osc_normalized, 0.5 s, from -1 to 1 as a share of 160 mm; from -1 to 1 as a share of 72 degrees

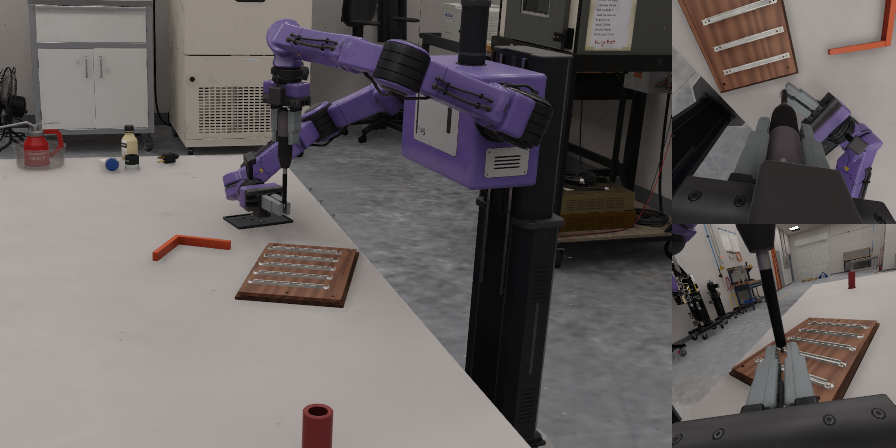R 455 -95 92, -17 99 -1, 99 17 0, 9. L 453 -86 256, 0 0 -100, 58 -82 0, 32. Base. Camera 1130 1771 667, -38 -88 -29, -92 39 4

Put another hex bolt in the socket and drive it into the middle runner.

[0.018, -0.342, -0.046, -0.195, -0.074, 0.010, 0.72, -0.095, 0.293, -0.046, 0.000, 0.000, 0.000, 0.53, 0.000, 0.000, 0.000]
